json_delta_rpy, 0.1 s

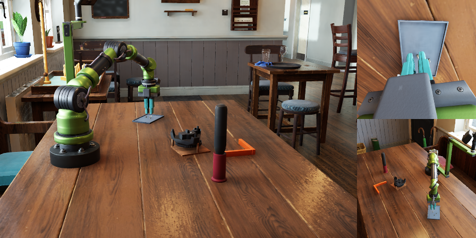R 285 500 45, 0 0 -100, -94 34 0, 12. Camera 201 -1313 489, 12 96 -26, 99 -12 0

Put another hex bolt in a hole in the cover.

{"arm": {"position": {"x": 0.0, "y": 0.0, "z": -5.0}, "rotation": {"roll": 0.0, "pitch": 0.0, "yaw": -0.5}}}
